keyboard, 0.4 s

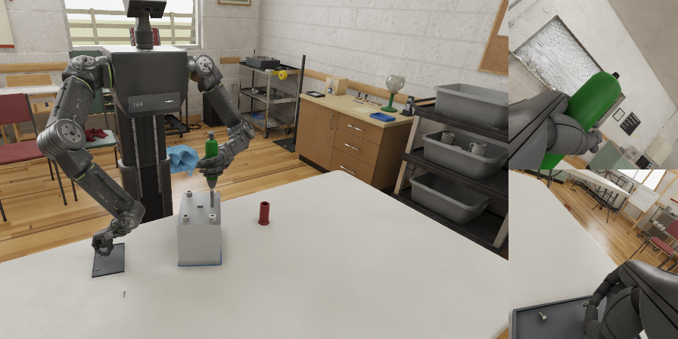R -467 767 863, -14 97 -20, -90 -3 44, 0, tips 15 34 90, 16 45 91, 5 38 53, -8 36 48, -18 35 43. L -137 411 863, -68 -11 -72, -73 24 64, 0, tips 14 -45 102, 17 -65 105, 4 -38 104, -10 -50 102, -23 -50 91. Base. Camera 791, 2 44 90, 100 -5 0

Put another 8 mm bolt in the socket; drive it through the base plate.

R> r7 w1 k6 e8 l9
